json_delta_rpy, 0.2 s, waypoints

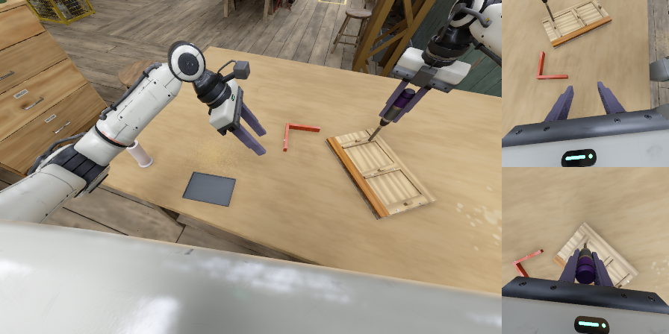R 631 -352 148, 5 -3 -100, -55 -84 0, 29. L 479 31 136, 5 -57 -82, -100 -8 0, 60. Base. Camera 139 10 520, 54 8 -84, 14 -99 0

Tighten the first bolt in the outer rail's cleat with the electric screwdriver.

{"right": {"position": {"x": 0.8, "y": 0.1, "z": -1.0}, "rotation": {"roll": -0.5, "pitch": -0.5, "yaw": 9.0}, "grip": 0.00}, "left": {"position": {"x": 0.2, "y": -0.1, "z": -0.2}}}
